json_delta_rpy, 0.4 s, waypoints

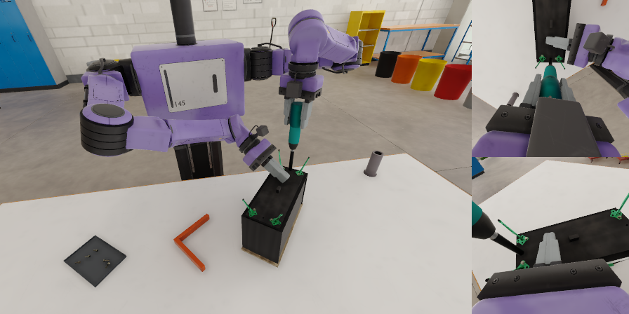R 404 177 927, 70 49 -52, 58 -82 0, 0. L 362 225 1079, 1 0 -100, -85 -53 -1, 36. Base. Camera 824 -102 1334, -79 25 -56, 33 94 -4

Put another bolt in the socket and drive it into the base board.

{"right": {"position": {"x": 0.8, "y": 0.0, "z": -4.0}, "rotation": {"roll": -0.3, "pitch": 0.7, "yaw": -0.2}}, "left": {"position": {"x": 1.0, "y": 0.3, "z": 15.9}, "rotation": {"roll": -0.3, "pitch": 0.5, "yaw": -0.2}, "grip": 0.00}}
